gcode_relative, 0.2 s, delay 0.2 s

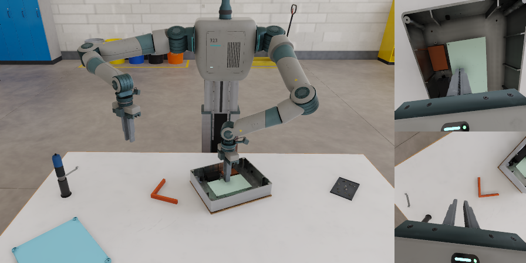R 435 -442 258, 0 0 -100, 57 82 0, 20. L 440 5 41, 0 0 -100, 92 40 0, 3. Base. Camera 1604 -110 896, -89 -2 -46, -2 100 -1

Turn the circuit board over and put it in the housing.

T2 G91 G1 X0.2 Y-0.1 Z-2.4 A0.0 B0.0 C0.0 S3.8
